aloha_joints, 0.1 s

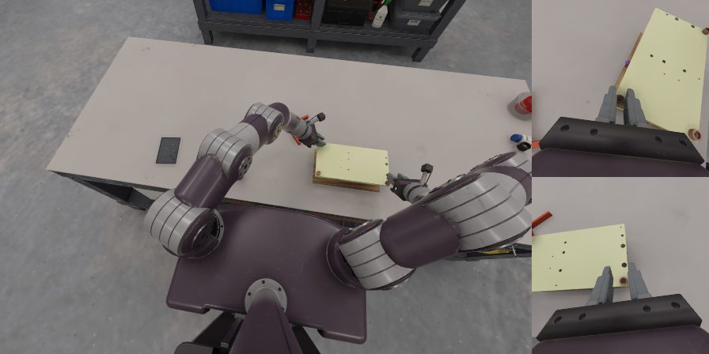R joints 54 43 55 75 114 41 9, 418 -440 153, 71 7 -70, 9 -100 0, 28. L joints -22 83 17 45 84 34 55, 563 -151 115, 19 -68 -71, -96 -28 1, 18. Torso joints 850. Base. Camera 1 7 942, 39 7 -92, 16 -99 0
[-0.387, 1.443, 0.289, 0.790, 1.473, 0.592, 0.961, 0.19, 0.936, 0.743, 0.963, 1.309, 1.997, 0.722, 0.159, 0.30, 0.850, 0.000, 0.000, 0.000]

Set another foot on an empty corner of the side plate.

[-0.388, 1.445, 0.286, 0.790, 1.469, 0.592, 0.965, 0.35, 0.936, 0.743, 0.963, 1.309, 1.998, 0.722, 0.159, 0.30, 0.850, 0.000, 0.000, 0.000]
